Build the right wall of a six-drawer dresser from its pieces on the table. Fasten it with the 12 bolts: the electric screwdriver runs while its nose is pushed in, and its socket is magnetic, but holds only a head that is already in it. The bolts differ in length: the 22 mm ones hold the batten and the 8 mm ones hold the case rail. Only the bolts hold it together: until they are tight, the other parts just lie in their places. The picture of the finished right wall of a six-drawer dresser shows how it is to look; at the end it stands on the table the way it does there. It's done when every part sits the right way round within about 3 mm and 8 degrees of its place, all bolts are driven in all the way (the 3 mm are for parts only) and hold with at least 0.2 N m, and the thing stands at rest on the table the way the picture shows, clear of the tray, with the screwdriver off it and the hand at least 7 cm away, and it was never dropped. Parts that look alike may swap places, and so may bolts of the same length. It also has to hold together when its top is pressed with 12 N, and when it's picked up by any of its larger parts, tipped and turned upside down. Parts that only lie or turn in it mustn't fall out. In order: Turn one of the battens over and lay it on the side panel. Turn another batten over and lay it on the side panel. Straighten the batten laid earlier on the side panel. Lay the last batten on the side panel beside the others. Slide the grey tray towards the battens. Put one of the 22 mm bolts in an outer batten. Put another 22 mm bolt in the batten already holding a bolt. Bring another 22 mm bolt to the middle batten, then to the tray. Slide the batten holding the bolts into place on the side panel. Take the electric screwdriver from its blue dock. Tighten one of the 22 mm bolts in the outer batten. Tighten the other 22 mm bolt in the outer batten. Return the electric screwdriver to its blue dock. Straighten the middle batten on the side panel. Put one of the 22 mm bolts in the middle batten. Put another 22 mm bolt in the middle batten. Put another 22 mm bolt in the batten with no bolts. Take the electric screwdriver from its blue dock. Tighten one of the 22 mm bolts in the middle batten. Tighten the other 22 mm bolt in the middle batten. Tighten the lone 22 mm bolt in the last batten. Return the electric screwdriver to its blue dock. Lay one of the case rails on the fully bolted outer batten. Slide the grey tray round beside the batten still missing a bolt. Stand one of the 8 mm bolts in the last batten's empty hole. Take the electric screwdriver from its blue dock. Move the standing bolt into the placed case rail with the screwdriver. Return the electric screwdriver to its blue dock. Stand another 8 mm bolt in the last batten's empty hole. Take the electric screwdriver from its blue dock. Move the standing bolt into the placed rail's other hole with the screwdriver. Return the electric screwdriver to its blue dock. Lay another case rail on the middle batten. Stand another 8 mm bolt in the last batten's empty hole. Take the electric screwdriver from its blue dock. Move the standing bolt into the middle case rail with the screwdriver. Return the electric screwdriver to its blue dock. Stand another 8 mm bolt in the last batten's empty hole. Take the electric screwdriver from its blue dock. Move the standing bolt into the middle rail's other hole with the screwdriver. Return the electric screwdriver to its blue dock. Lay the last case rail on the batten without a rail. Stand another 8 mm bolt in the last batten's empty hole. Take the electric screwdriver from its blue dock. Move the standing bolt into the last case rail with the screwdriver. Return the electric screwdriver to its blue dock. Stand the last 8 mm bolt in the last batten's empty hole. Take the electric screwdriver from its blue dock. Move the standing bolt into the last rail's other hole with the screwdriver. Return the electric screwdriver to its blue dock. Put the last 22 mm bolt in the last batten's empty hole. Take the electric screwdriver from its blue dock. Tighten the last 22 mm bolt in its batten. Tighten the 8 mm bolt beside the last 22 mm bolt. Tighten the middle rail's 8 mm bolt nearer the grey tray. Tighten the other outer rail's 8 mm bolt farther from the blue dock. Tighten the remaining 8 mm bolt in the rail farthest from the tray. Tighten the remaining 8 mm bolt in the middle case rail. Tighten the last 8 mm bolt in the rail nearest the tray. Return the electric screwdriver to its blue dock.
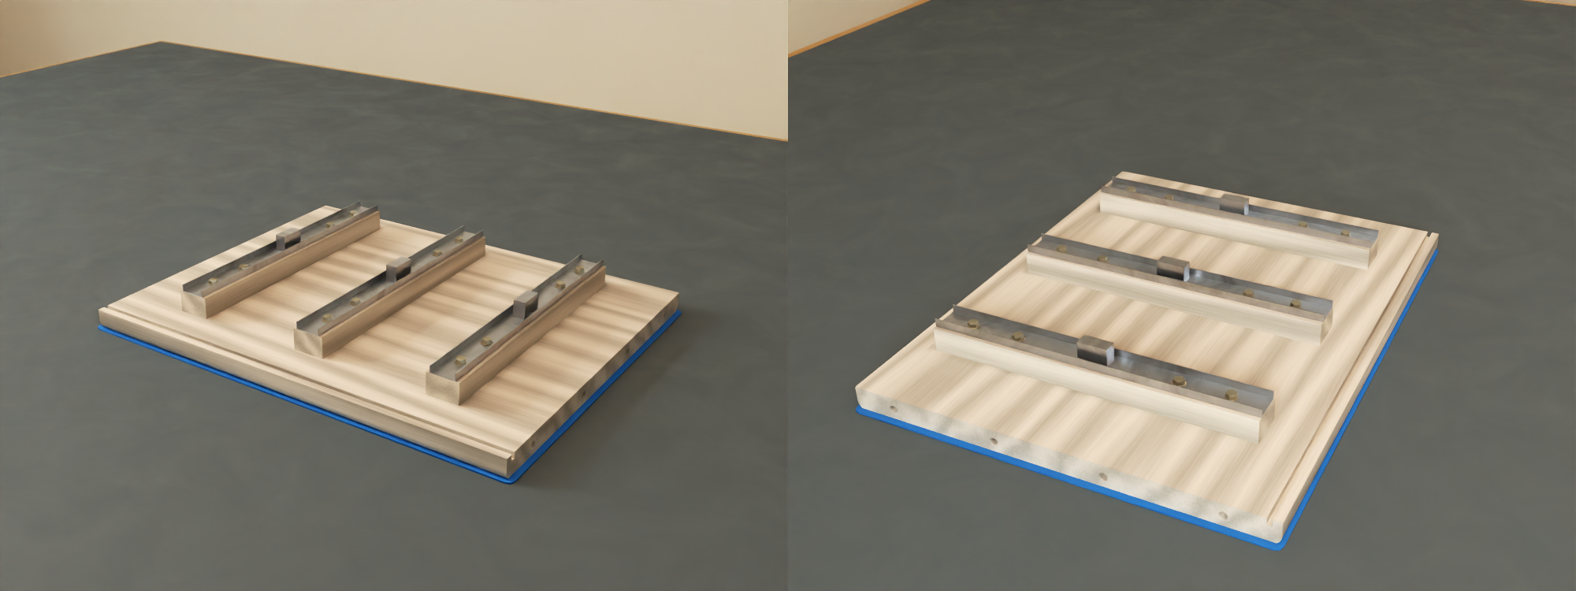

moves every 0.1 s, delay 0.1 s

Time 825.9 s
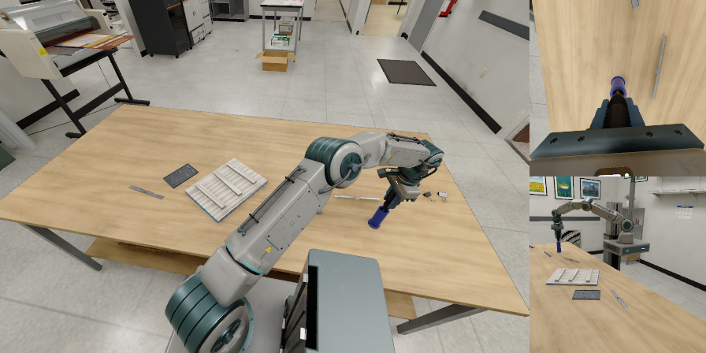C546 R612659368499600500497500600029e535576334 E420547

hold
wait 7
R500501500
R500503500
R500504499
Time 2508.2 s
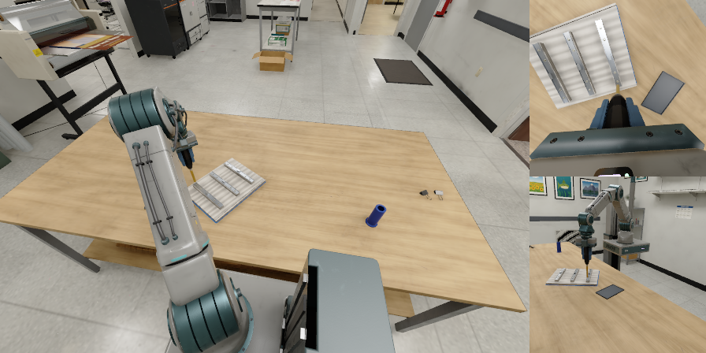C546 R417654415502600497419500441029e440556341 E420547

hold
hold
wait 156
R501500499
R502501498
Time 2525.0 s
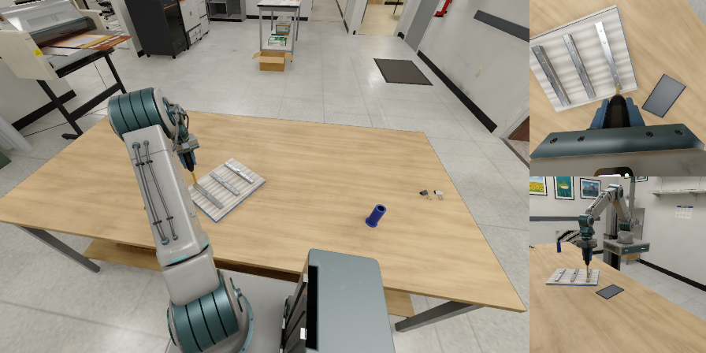C546 R418656413502600497419500441029e440555341 E420547

R499501499
R500501499
R500500500
R501500500
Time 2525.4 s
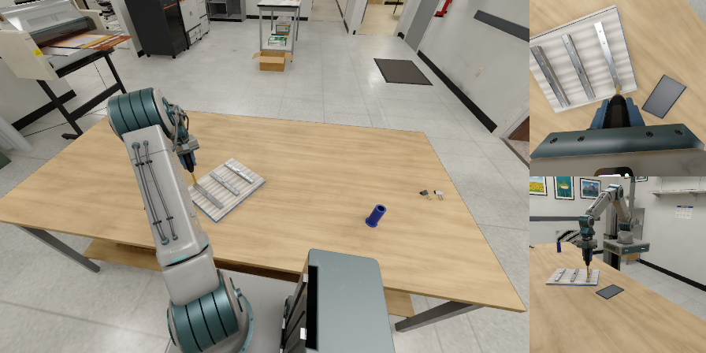C546 R418657413502600497419500441029e440555341 E420547

R500501500
R500499500
hold
hold
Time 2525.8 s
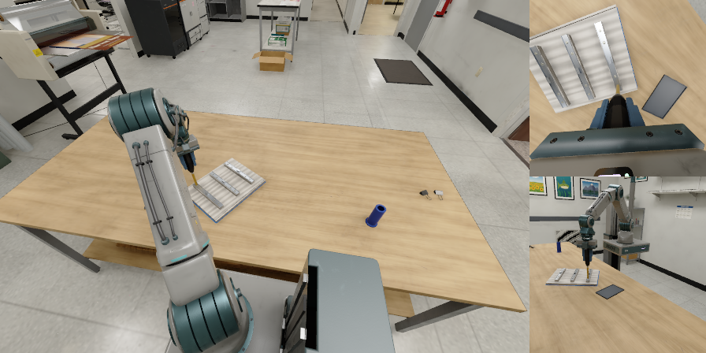C546 R418657413502600497419500441029e440555341 E420547

hold
R500499499
hold
hold
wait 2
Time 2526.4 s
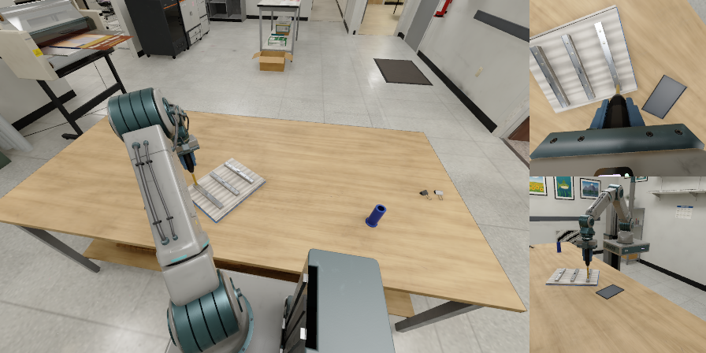C546 R418657413502600497419500441029e440555341 E420547

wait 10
R501501500
R501503500
R500506499500501500500
hold
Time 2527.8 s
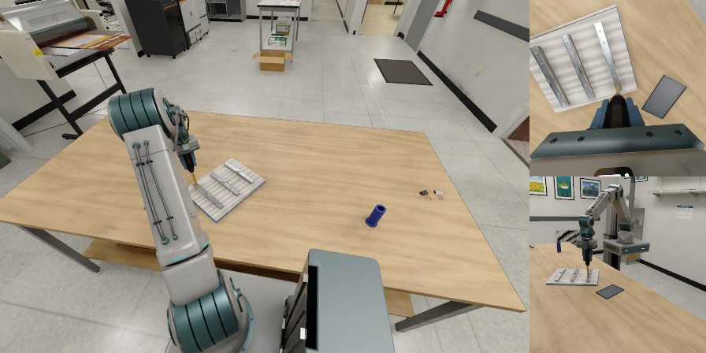C546 R418657413502600497419500441029e440555341 E420547

hold
R500504499
R500504500
R500504500500501500500
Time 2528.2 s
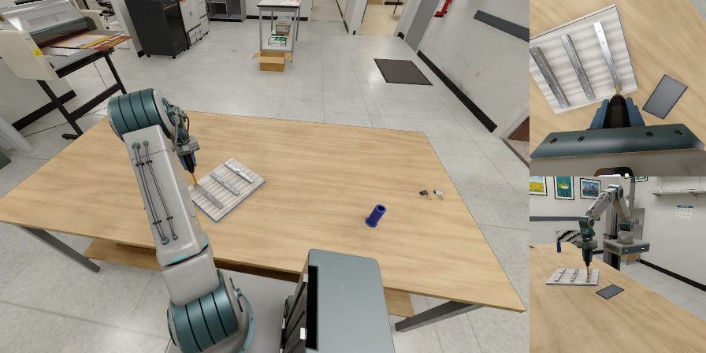C546 R418658413502600498419500442029e440555341 E420547

hold
R500504499500501500500
R500505499
hold
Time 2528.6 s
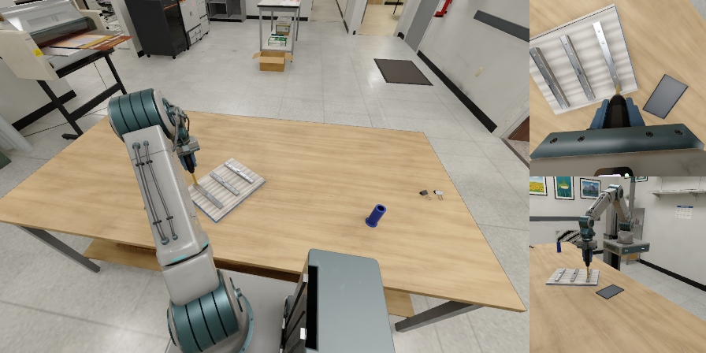C546 R418658413502600498418500443029e440556341 E420547

R500504500
R500504500499501500500
hold
R500505500500501500500
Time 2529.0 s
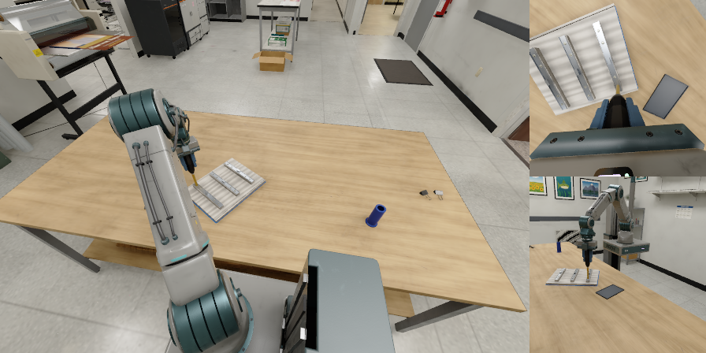C546 R418659413501600497418500443029e440556342 E420547

hold
R500504499500501500500
R500504500
hold
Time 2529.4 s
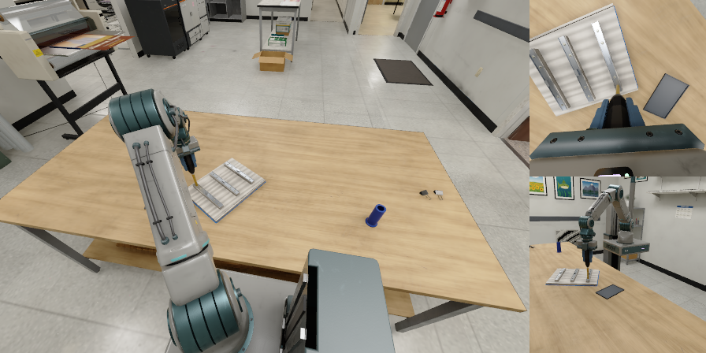C546 R418659413501600498417500444029e440556342 E420547

R500505500
R500505499500501500500
hold
hold
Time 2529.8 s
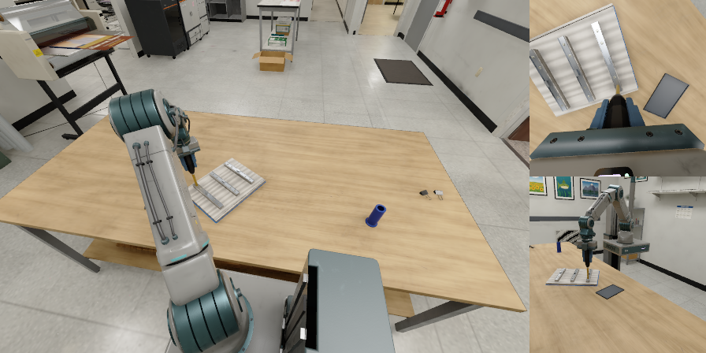C546 R418659413501600498417500445029e440556342 E420547

hold
R500505500500501500500
hold
R500505500500501500500
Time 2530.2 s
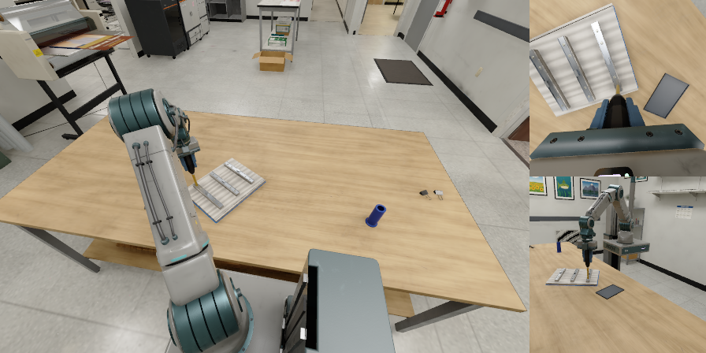C546 R418659413501600498417500445029e440556342 E420547

R500504500500501500500
hold
R499505500500501500500
hold
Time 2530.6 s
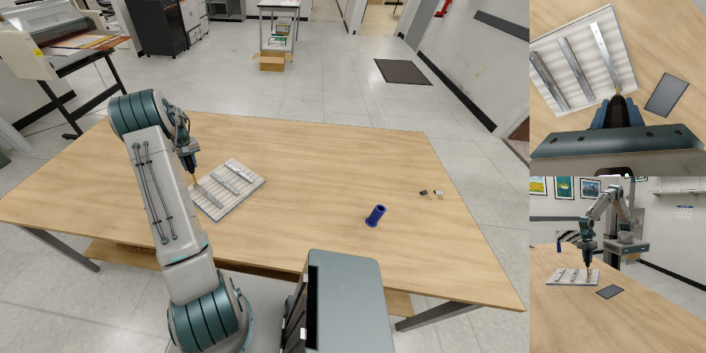C546 R418659413501600498416500446029e439556342 E420547

R500505500500501500500
R500504500
hold
R500505500500501500500
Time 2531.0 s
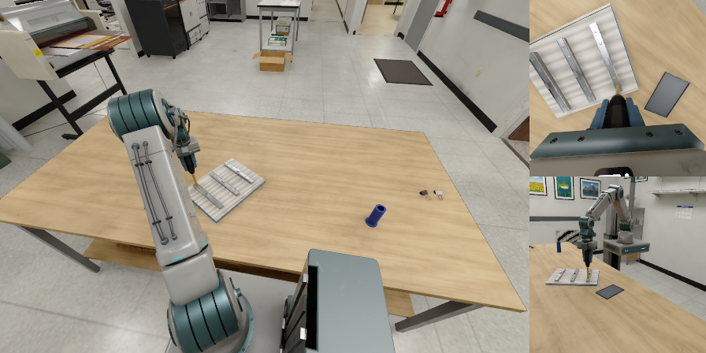C546 R418659413501600498415500447029e439556342 E420547

hold
hold
R500504500500501500500
R500505500
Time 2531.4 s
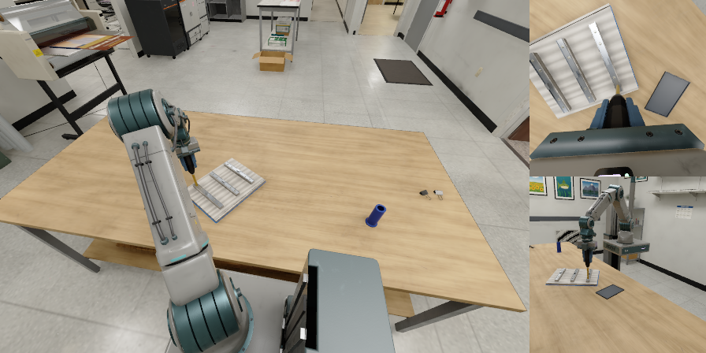C546 R418659413501600498415500447029e439556342 E420547

hold
hold
R500504500500501500500
hold
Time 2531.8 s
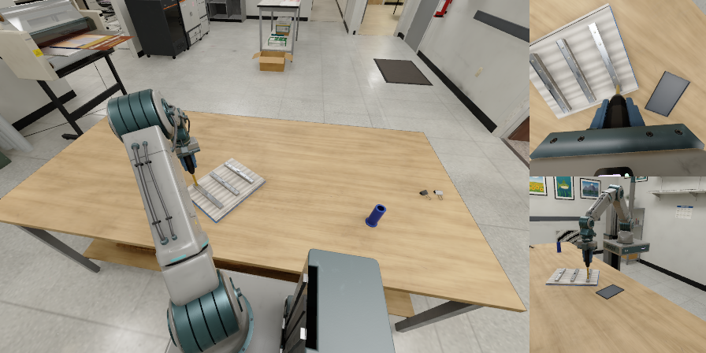C546 R418659413501600498415500448029e439556342 E420547

R500505500
R500505500
hold
hold
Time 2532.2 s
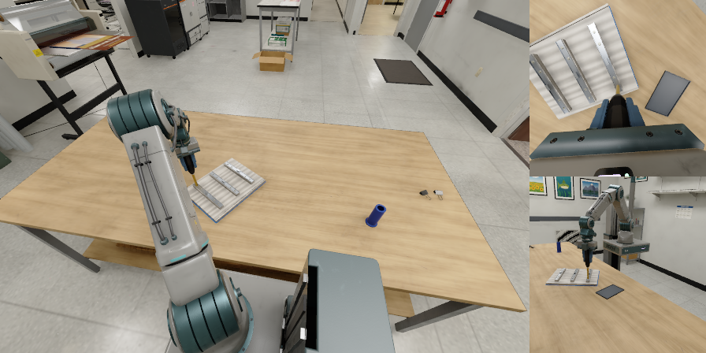C546 R418659413501600498414500449029e439556342 E420547

hold
hold
hold
hold
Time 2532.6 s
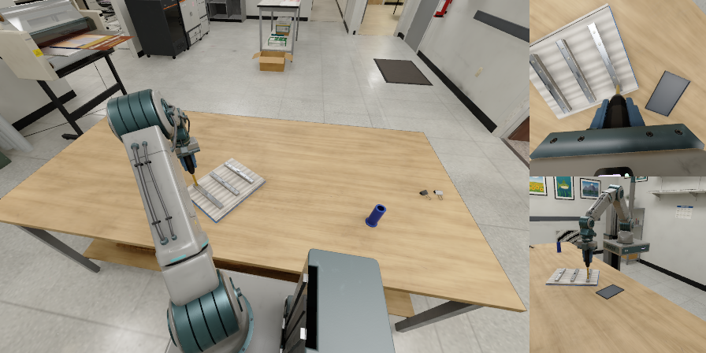C546 R418659413501600498414500449029e439556341 E420547

hold
hold
hold
hold
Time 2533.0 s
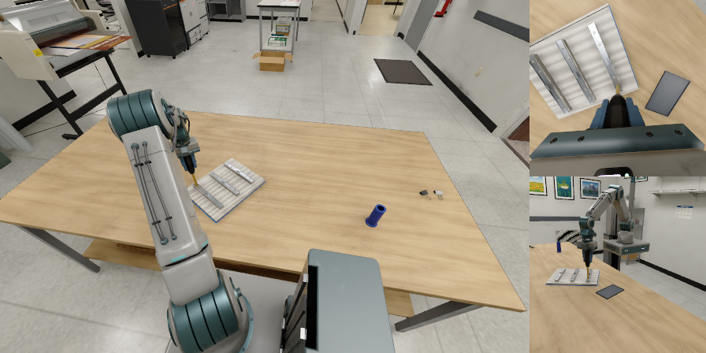C546 R418659413501600498414500449029e439556341 E420547

hold
hold
hold
hold
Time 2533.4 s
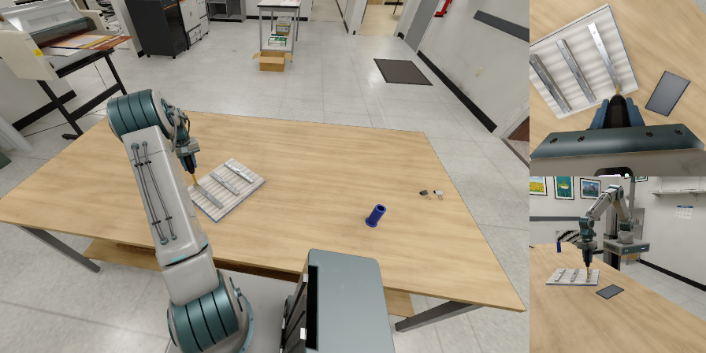C546 R418659413501600498414500449029e439556341 E420547

hold
hold
hold
hold
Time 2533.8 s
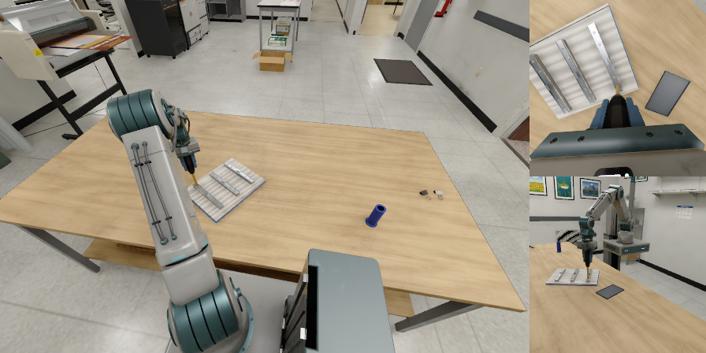C546 R418659413501600498414500449029e439556341 E420547

R500502500
R500499500
R500494500
R501490500
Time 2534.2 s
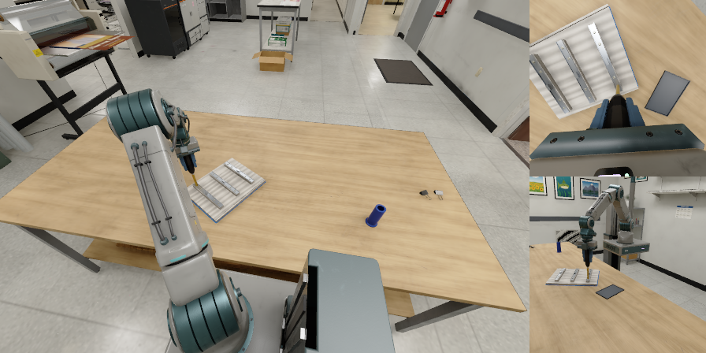C546 R418658413501600498414500449029e439555341 E420547

R502484501
R504481504
R508486510
R512491517
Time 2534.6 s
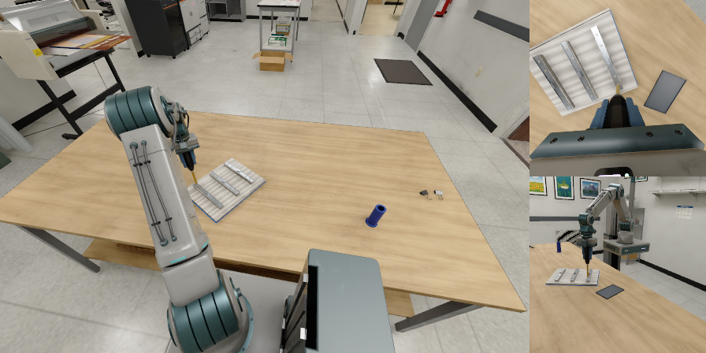C546 R419653414501600498414500449029e440554340 E420547

R517495524
R520497529
R522501531
R521502530
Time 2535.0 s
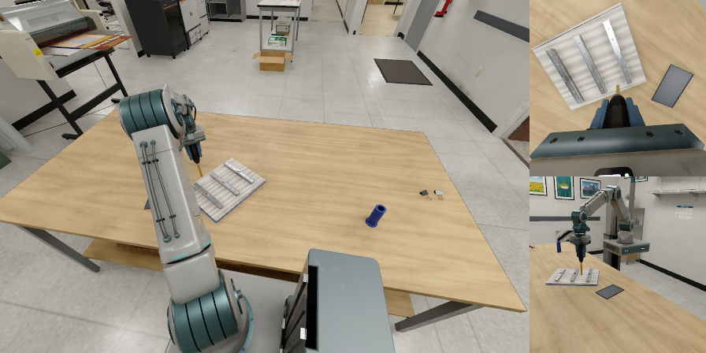C546 R426651424501600497414500449029e444560347 E420547

R516504524500500500500
R511504516
R506504508
R503503503
